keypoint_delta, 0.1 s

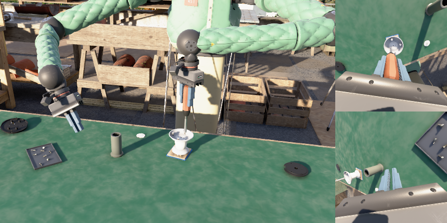R -310 562 1042, 46 85 -28, -88 48 1, 8. L 79 449 1054, 0 100 0, -64 0 77, 29. Base. Camera 668, 1 42 91, 100 -3 0

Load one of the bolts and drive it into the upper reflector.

R489503496495506508485506500 L500500500518499478482499523 B500500500
